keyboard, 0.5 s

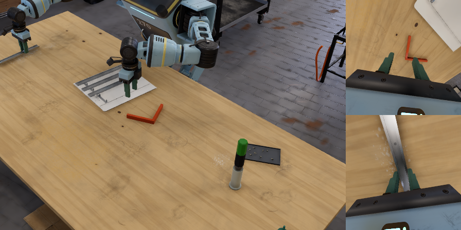R -772 1249 2035, 1 100 0, -75 0 66, 24. L -144 1095 1476, 1 100 0, 40 0 91, 50. Base. Camera 2036, 2 64 77, 100 -3 0

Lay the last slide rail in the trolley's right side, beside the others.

R> d51 r42 s37 q18 x24
